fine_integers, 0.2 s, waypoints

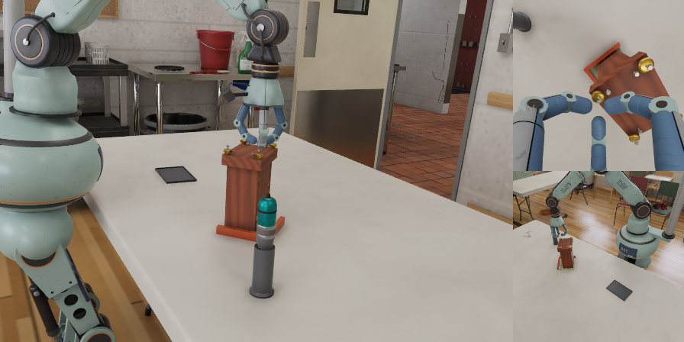R 367 -407 226, 0 1 -100, 45 89 0, 18, tips 0 -17 133, 14 8 133, -14 8 133. Base. Camera -193 -1315 494, 50 82 -29, 86 -51 6
36710,-40717,22621,-7286,-30520,-75,1751,0,-1713,13289,1441,819,13269,-1427,840,13252,0,0,0

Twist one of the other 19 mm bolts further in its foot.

36549,-40836,21321,-7295,-30522,-70,1738,0,-1708,13296,1453,825,13237,-1433,824,13259,0,-1,0
